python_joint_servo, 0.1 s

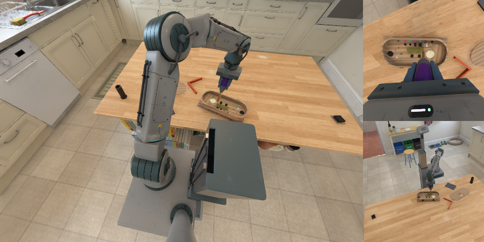R joints 92 35 -40 86 23 67 -32, -207 -484 187, 0 1 -100, 97 -24 -1, 34. Torso joints 430. Base. Head -80 58. Camera -65 82 667, 9 -52 -85, -99 -17 0
arm.servo_j([1.610, 0.611, -0.698, 1.509, 0.407, 1.174, -0.557])
arm.gripper.move(0.034)
torso.move(0.430)
base.move(0.000, 0.000, 0.000)
head.move(-1.397, 1.014)

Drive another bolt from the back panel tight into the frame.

arm.servo_j([1.613, 0.616, -0.692, 1.541, 0.415, 1.138, -0.570])
arm.gripper.move(0.024)
head.move(-1.395, 1.014)
